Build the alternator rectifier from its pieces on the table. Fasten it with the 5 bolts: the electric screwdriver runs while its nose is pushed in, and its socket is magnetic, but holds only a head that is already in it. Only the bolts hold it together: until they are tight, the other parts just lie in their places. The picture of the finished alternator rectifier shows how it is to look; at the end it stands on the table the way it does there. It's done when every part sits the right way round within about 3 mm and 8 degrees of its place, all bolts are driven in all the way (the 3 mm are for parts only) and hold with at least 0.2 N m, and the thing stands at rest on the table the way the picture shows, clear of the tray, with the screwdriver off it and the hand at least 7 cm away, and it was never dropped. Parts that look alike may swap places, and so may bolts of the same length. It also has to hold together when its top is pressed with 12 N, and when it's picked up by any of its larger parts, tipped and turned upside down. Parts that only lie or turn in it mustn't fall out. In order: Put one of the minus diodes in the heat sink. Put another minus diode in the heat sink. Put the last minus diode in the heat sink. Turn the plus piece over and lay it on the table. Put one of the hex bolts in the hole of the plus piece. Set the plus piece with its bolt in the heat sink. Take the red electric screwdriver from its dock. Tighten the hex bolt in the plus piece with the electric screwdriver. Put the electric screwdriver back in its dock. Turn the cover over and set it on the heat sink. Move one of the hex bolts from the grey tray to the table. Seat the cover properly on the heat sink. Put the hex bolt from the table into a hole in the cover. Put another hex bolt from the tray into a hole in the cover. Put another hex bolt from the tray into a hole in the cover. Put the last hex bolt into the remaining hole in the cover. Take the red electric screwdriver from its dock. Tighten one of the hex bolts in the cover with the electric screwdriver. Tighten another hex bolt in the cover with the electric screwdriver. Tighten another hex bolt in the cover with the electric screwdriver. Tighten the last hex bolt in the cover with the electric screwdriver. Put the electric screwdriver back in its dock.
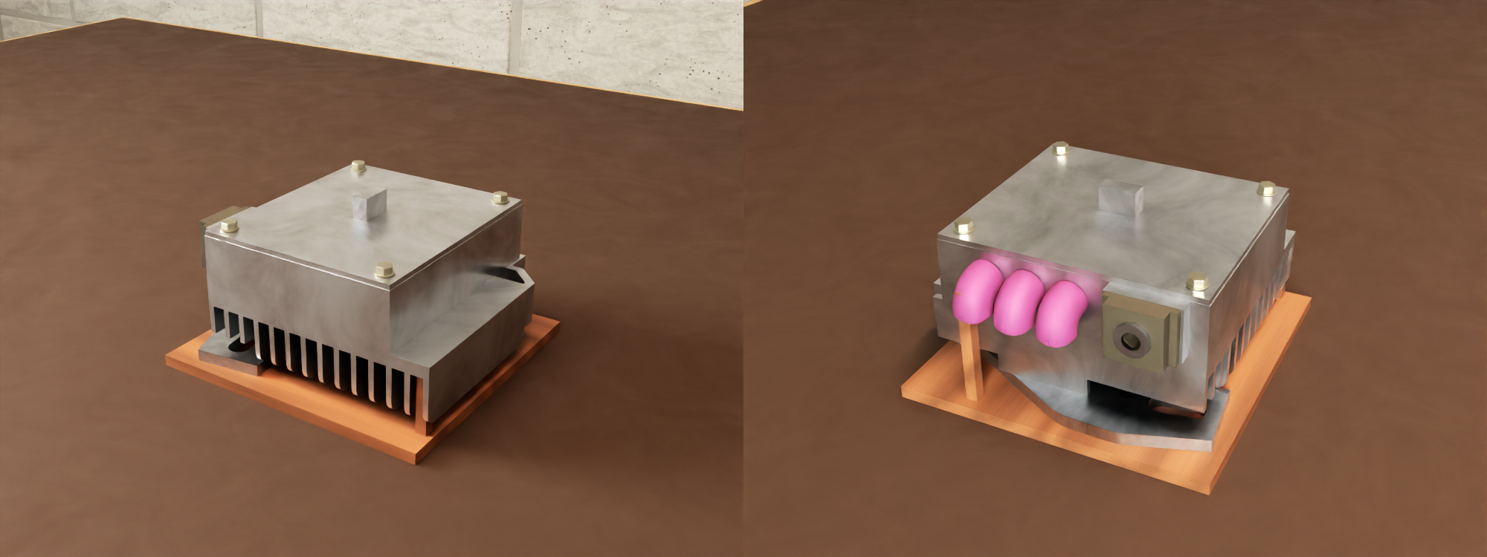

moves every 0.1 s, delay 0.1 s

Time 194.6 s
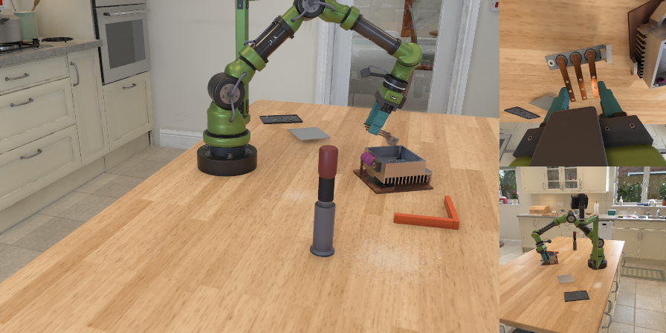C521 R592600582468594508494506400056e540512577

R527522517498486479500
R522523515499488483500
R516522511499491487500
R510520507500495491500
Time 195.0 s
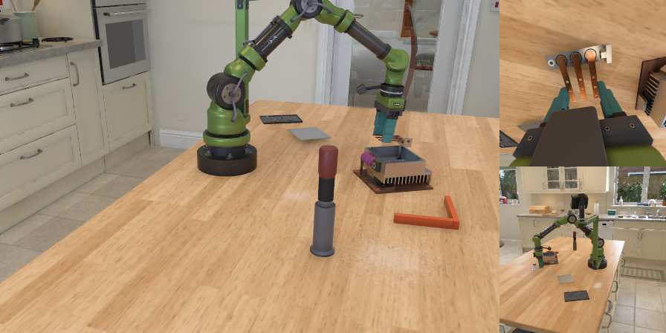C521 R602610589494600501515502401056e539513582

R504516503500498496500
R501511501
R500506500
R500503500
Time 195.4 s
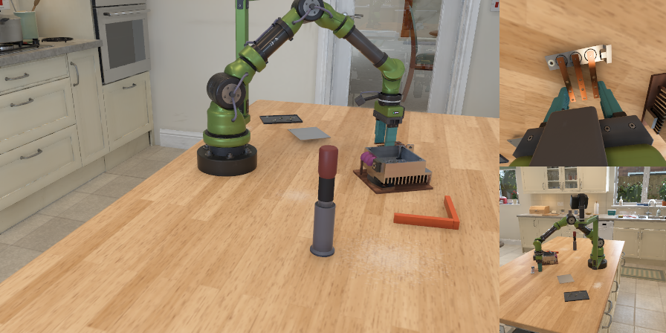C521 R604616590499600500518501402056e540515583

hold
hold
R500500499500499499500
hold
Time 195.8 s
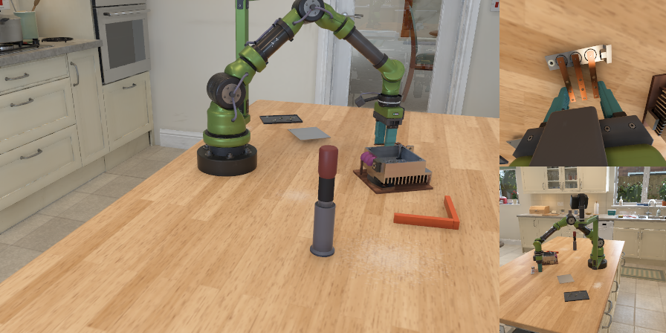C521 R604616590499600500518501402056e540515583

R500499500500500500500
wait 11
R500500500
R500501500
R500502500
